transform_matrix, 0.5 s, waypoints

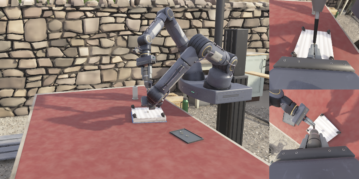R 488 66 249, 7 34 -94, 58 -78 -25, 36. L 500 131 95, -14 -84 -52, -99 17 -1, 2. Base. Camera 980 1454 531, -28 -93 -24, -96 29 -2
right matrix: 0.814 0.577 0.066 0.488 0.524 -0.779 0.344 0.066 0.250 -0.246 -0.937 0.249; gripper: 0.036
left matrix: -0.093 -0.985 -0.143 0.500 -0.509 0.171 -0.844 0.131 0.856 -0.006 -0.517 0.095; gripper: 0.002
base: 0.000 0.000 0.000

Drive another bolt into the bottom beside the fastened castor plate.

right matrix: 0.814 0.577 0.066 0.488 0.524 -0.778 0.345 0.067 0.251 -0.246 -0.936 0.243; gripper: 0.000
left matrix: -0.093 -0.985 -0.143 0.500 -0.509 0.171 -0.844 0.132 0.856 -0.006 -0.517 0.096; gripper: 0.000
